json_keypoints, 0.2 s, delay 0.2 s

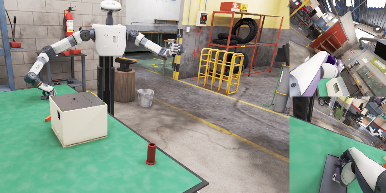R 312 -531 0, -12 14 -98, 18 98 12, 3, tips 17 32 105, 19 56 108, 7 44 69, -10 41 60, -22 40 55. L 713 272 473, 18 -98 8, -97 -19 -11, 0, tips 35 -64 103, 20 -37 68, 5 -36 68, -9 -32 64, -22 -31 61. Base. Camera 2215 -473 655, -88 35 -32, 35 94 5
{"right": {"points": [325.9, -548.3, 117.8, 309.7, -542.3, -1.5, 313.8, -519.6, 1.3], "thumb": [16.7, 31.6, 105.4], "index": [18.6, 55.6, 107.9], "middle": [6.6, 44.2, 68.5], "ring": [-9.5, 41.0, 60.3], "little": [-21.6, 40.1, 54.9]}, "left": {"points": [690.9, 389.2, 463.2, 703.2, 269.8, 472.2, 722.7, 273.7, 474.5], "thumb": [35.2, -63.9, 102.6], "index": [19.6, -37.3, 68.3], "middle": [5.4, -36.1, 68.0], "ring": [-9.1, -32.2, 63.8], "little": [-21.6, -30.6, 61.4]}, "base": [0.0, 0.0, 0.000]}

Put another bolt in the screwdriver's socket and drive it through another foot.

{"right": {"points": [324.6, -548.5, 114.2, 308.1, -542.7, -5.1, 312.5, -519.0, -2.1], "thumb": [17.7, 30.4, 103.8], "index": [18.2, 56.2, 108.6], "middle": [6.5, 43.7, 68.8], "ring": [-9.6, 41.1, 60.2], "little": [-21.2, 40.3, 55.6]}, "left": {"points": [690.5, 388.6, 464.7, 702.8, 269.1, 473.0, 722.3, 272.9, 475.3], "thumb": [33.9, -65.2, 102.0], "index": [21.5, -44.3, 58.4], "middle": [5.2, -45.2, 58.0], "ring": [-11.0, -43.1, 52.7], "little": [-22.4, -41.6, 46.5]}, "base": [0.2, 0.0, 0.000]}
